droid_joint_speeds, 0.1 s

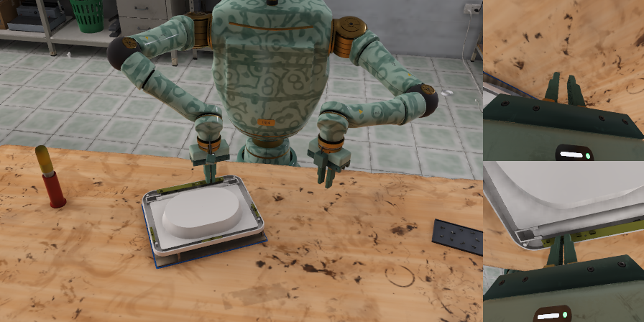R joints 110 31 -127 116 102 -68 76, 416 -150 63, 1 -2 -100, 45 -90 2, 5. L joints 78 44 -75 111 114 -117 63, 463 190 122, 0 0 -100, 64 77 0, 17. Torso joints 280. Base. Camera 1470 75 937, -79 -10 -60, -12 99 0

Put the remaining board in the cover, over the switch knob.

[-0.11, 0.08, 0.15, 0.01, -0.01, -0.16, 0.04, 1.00, 0.00, 0.00, 0.00, 0.00, 0.00, 0.00, 0.00, 0.85, 0.001, 0.000, 0.000, 0.00]
